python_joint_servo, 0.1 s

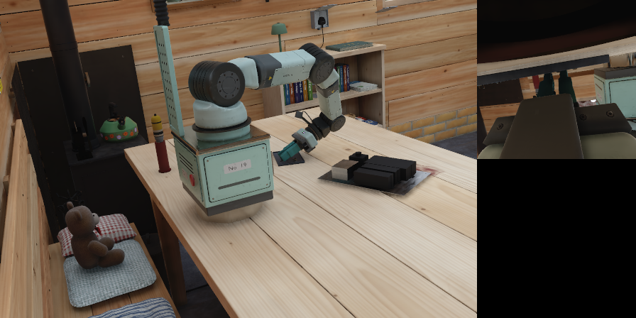R joints -14 87 26 64 5 86 32, 308 253 24, -89 9 -46, -10 -99 0, 12. Camera -417 -1296 622, 32 89 -33, 92 -37 -11
arm.servo_j([-0.238, 1.521, 0.451, 1.124, 0.083, 1.493, 0.557])
arm.gripper.move(0.012)

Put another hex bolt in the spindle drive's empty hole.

arm.servo_j([-0.240, 1.529, 0.450, 1.113, 0.082, 1.495, 0.555])
